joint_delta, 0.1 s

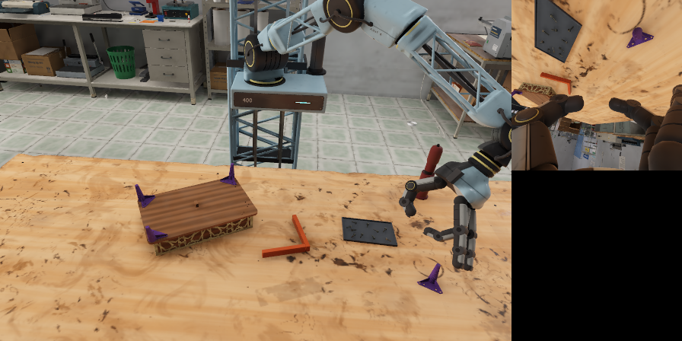R joints -28 58 25 68 -52 84 35, 736 401 157, 16 -57 -81, 88 45 -14, 39, tips 0 -33 158, 30 125 157, 0 30 160, -30 125 157. Torso joints 481. Camera 1359 60 702, -83 -6 -56, -8 100 2

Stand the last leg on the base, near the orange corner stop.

R508493496496544481641500t500501500i500500500m500500500r500500500 T497
